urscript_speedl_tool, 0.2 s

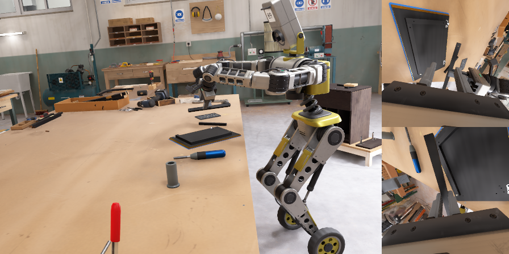R 66 358 1722, 16 78 -60, -19 62 76, 14. L 35 316 1618, -18 73 66, -21 -68 70, 45. Base. Camera 521, -2 26 97, 100 8 0

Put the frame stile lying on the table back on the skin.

speedl(in_tool([-0.055, -0.127, 0.050, 0.33, 0.07, 0.08]), a=5) # right
rq_move(255) # right
speedl(in_tool([0.021, 0.033, 0.024, -0.09, -0.16, 0.17]), a=5) # left
rq_move(151) # left
set_base([0.000, 0.000, 0.00])
